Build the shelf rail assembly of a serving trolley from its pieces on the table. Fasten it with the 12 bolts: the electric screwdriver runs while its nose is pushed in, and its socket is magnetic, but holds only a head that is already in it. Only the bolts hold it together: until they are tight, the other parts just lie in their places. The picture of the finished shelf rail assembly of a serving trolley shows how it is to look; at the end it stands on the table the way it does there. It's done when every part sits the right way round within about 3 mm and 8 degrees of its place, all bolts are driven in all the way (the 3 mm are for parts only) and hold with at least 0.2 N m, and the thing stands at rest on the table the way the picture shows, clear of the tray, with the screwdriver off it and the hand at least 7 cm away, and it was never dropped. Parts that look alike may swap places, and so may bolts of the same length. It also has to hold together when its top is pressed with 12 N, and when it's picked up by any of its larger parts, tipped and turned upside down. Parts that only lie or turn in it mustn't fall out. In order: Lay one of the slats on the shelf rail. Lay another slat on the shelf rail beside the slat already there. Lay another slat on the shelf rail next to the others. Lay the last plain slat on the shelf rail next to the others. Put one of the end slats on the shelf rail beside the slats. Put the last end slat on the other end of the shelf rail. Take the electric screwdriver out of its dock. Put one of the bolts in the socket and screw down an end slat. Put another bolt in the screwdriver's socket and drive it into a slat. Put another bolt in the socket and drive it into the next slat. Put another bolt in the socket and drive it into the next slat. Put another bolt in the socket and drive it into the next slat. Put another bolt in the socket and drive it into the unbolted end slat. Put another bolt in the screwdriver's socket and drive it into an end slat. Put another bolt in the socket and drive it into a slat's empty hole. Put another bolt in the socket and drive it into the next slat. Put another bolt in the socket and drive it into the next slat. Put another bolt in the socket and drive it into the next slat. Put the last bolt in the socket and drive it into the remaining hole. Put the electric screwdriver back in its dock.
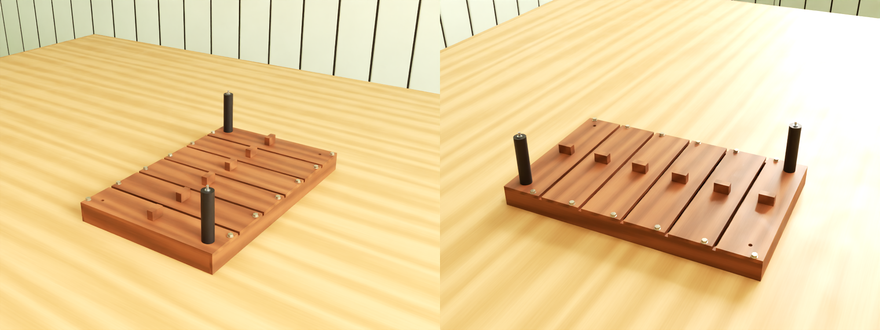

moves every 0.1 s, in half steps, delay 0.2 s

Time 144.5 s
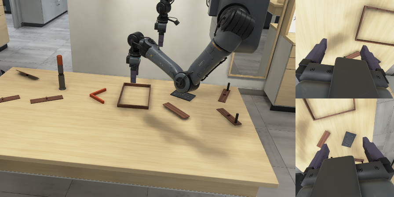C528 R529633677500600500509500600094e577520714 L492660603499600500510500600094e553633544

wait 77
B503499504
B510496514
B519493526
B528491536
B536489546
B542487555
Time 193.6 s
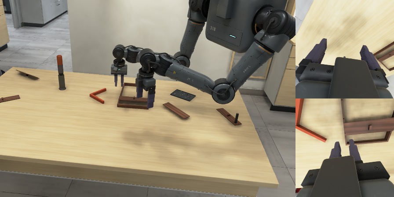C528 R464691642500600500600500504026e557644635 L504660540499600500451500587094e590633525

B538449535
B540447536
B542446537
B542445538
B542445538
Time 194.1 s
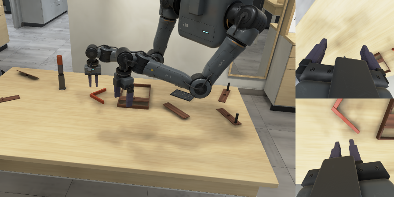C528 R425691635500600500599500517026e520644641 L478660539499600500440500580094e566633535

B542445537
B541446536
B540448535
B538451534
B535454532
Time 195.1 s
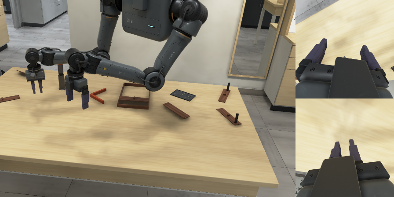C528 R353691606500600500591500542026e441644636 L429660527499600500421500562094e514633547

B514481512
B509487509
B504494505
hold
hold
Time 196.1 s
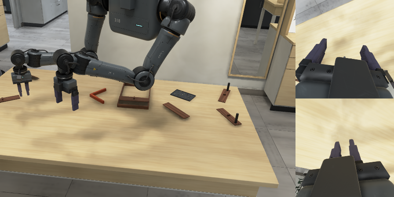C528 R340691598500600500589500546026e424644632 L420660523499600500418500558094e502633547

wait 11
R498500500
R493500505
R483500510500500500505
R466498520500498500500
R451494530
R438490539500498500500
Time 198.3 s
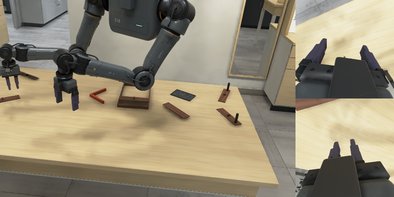C528 R318687612500600500587500549031e409639630 L420660523499600500418500558094e502633547

R425460549500496500500
R425454549500496500500
R433454544
R446460535500498500500
R462472523
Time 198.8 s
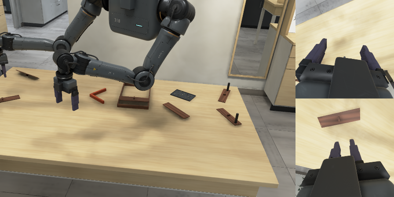C528 R298677625500600499586500552028e390629633 L420660523499600500418500558094e502633547

R475482513
R489492507
hold
hold
hold
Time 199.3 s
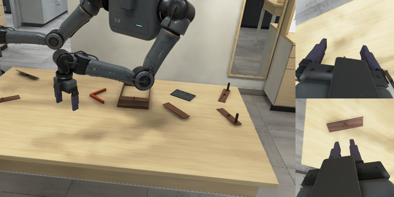C528 R290671630500600499585500553028e380621635 L420660523499600500418500558094e502633547

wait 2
R500502500 L500502500
R500510500e502512500 L500510500e500510500
R500524500e502526500 L500524500e500524500
R502538500e500540500 L502538500e500538500
R502546500e500550500 L500548500e500548500
R500554500e500558500 L500554500e500558498
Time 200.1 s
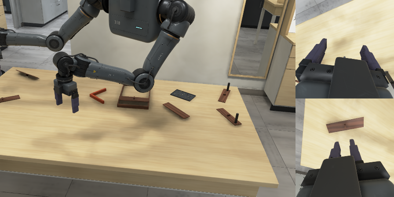C528 R290675630500600500585500553028e380624635 L420664523499600500418500558094e502636547

R498560500e498566500 L500560500e500566498
R500564500e498572500 L500564500e498572498
R500562500e498578500 L500562500e496578496
R498556500e496580500 L500554500e493580493
R498546498e494576501 L500544500e493576491
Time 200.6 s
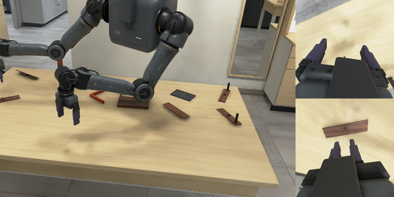C528 R290691630500600499585501553028e381637635 L420681523499600500418500558094e503649548

R498534498e494568501 L498534500e491568491
R498520500e492554501 L498520498e491554491
Re494534501 Le493534493
L500500500
hold
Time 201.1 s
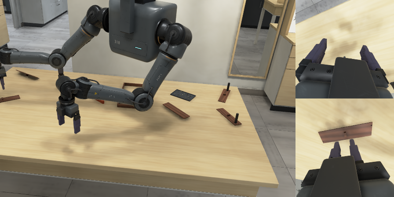C528 R290701630500600500585500553028e381649635 L420691523499600499418500558094e502661548

hold
hold
hold
hold
hold
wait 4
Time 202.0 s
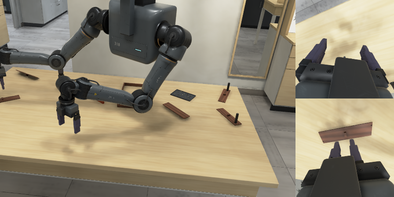C528 R290701630500600500585500553028e380651635 L420690523499600500418500558094e502663547

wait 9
R500502500
R500510500
R500520500
R502532502
R504542502
R504550502 L500500500
R502552502
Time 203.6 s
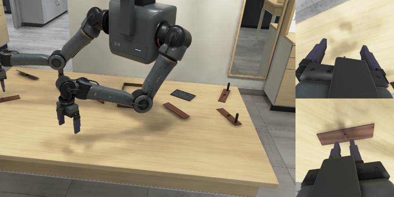C528 R290706630500600500585500553028e381652635 L420690523499600500418500558094e502663547

R500540502
R500528500
R500516498
R500508498
R500504500
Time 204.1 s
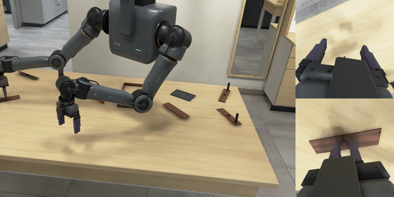C528 R291718630500600500585500553028e380651635 L420690523499600500418500558094e502663547

hold
hold
R500500500500500500472
hold
hold
hold
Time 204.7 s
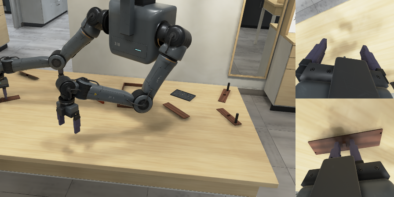C528 R291718630500600500585500553028e380651635 L420690523499600500418500558094e502663547

hold
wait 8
R500496500
R502486500
R502474500
R500460500
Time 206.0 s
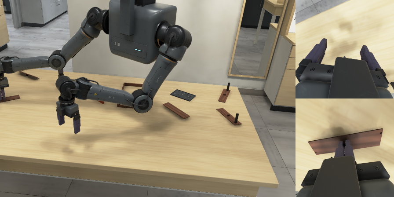C528 R291718630500600500585500553007e380652635 L420690523499600500418500558094e502663547

R500452502
R500458502
R500472500
R500486500
hold
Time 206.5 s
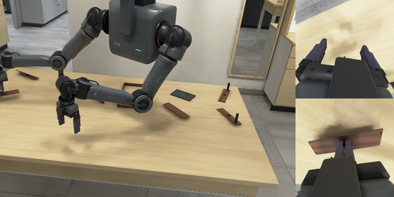C528 R291708630500600500585500553007e382653635 L420690523499600500418500558094e502663547

R500500500
hold
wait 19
R500496500 L500496500
R500484500e500486502 L500484500e500486500
R500470500e500468502 L500470500e500468500
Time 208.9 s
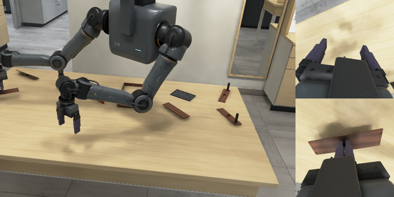C528 R291706630500600500585500553007e381652635 L420690523499600500418500558094e502663547

R498458500e500454502 L498458500e500454502
R500450500e500448500 L498450500e500448502
R500442500e502440500 L500442500e500440500
R500438500e502432500 L500438500e502432502
R500436500e504428498 L500438500e504426504
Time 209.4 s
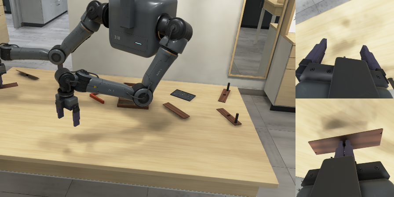C528 R291695630500600500585500553007e381644635 L420679523499600500418500558094e502655547

R500440500e509426495 L500440500e507422505
R500448500e513428494 L500448500e507422505
R500460500e518436496 L502458500e509426505
R500472500e520448496 L502470500e509436505
R502486500e518466496 L502486500e509454505
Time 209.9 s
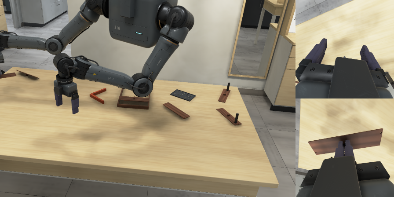C528 R291679630500600499585500553007e379629636 L420663523499600499418500558094e501642547

hold
R500500500500500502500
L500500502
hold
hold
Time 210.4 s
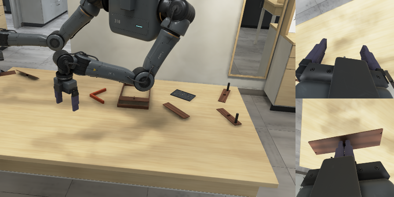C528 R291676630500600499585501552007e381623635 L420661523500600500418500558094e502634547

hold
hold
B498503499
B495508497
B490515495
B486522493
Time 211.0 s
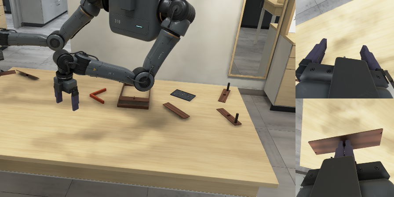C528 R291675631500600499585501552007e382623636 L421660523499600500418500558094e502634547

B482528491
B479533489
B476538487
B473543486
B470548485
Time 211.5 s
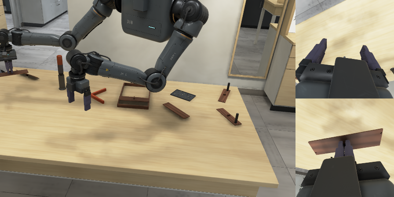C528 R310676637500600499587501549007e398623638 L435660525499600500420500561094e516634546

B468551483
B466554482
B465556481
B464557481
B463559481
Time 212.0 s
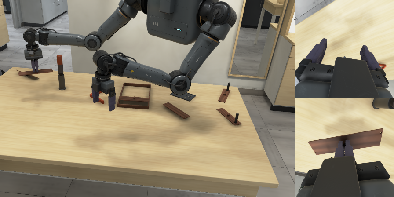C528 R345676647500600499590501544007e432623642 L463660527499600500425500566094e544634543

B463559481
B464558480
B465556481
B466555482
B467552483
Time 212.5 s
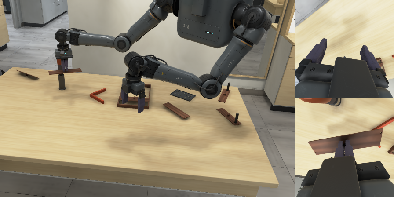C528 R387676655500600499593501537007e473623644 L496661527500600500430500571094e577634537

B469549484
B472544485
B475540487
B478534489
B482529490
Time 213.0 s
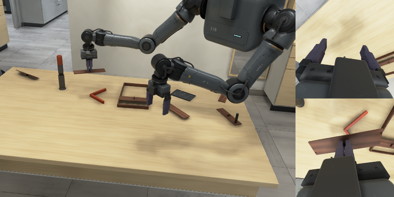C528 R423676660500600499595501531007e509623644 L523661525500600500434500575094e605634529

B485523492
B489517494
B493511496
hold
hold
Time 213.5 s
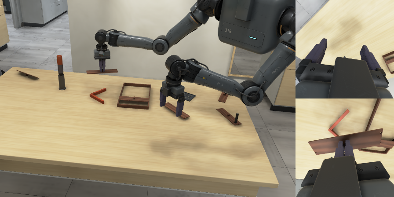C528 R440676661500600499596501528007e527623642 L536661523499600500437500577094e620634525

hold
hold
hold
hold
hold
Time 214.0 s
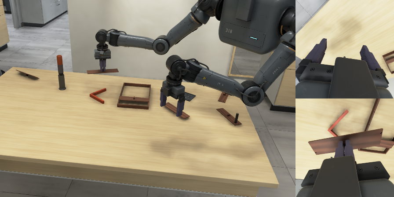C528 R440676662500600499596501528007e529623642 L536660523499600500437500578094e621634524

hold
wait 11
R502500500
R512502501500502500500
R524508501500504500500
R545514503500508500500
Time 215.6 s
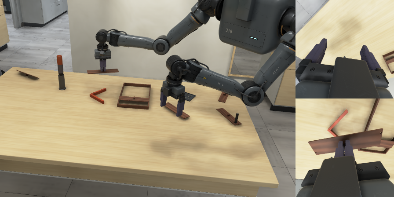C528 R441676662500600499596501527007e529623642 L536660523499600500437500578094e621634524

R563516505500512500500
R581522505500516498500
R591526507500518498500
R596526511500516498500
R596522511502516498500
